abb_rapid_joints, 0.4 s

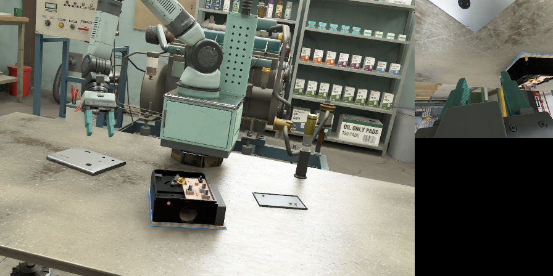R joints 61 44 9 128 77 35 11, 337 -241 137, 53 37 -76, -63 78 -5, 54. Camera 1536 284 501, -95 -16 -26, -20 97 14
MoveAbsJ [61.0,43.6,9.0,127.6,77.1,35.0,11.2], vmax, fine, tool0;
g_MoveTo 54.4;

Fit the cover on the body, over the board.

MoveAbsJ [73.6,49.5,6.2,129.0,94.2,37.9,3.0], vmax, fine, tool0;
